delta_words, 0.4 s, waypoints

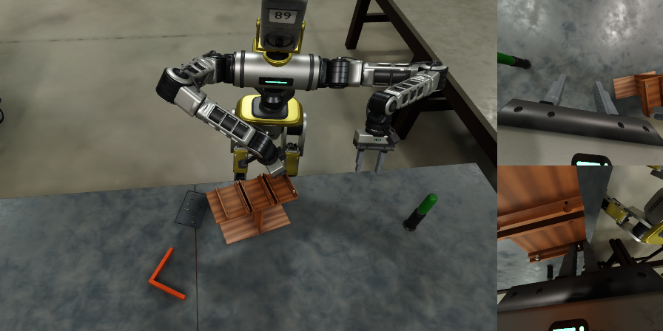R 132 901 698, 39 89 25, -40 -8 91, 13. L 394 818 644, -2 91 -42, -100 0 4, 50. Base. Camera 1880, 2 78 62, 100 -3 0

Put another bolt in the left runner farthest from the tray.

R left 33 up 35 away 1 tipnear 6 ccw 9 tipright 5 L right 0 B500500500
